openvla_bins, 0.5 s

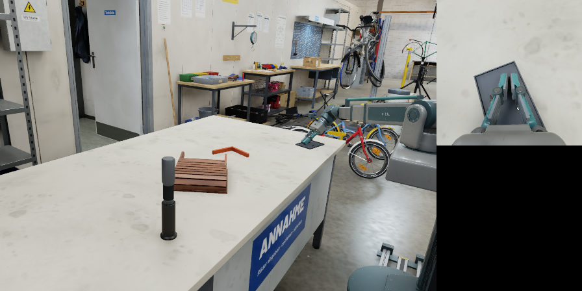R 490 -23 1801, -69 72 -3, -36 -30 88, 6. Base. Camera 540, 4 -95 -31

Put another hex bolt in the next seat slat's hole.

103 95 83 158 99 113 9 128 128 128
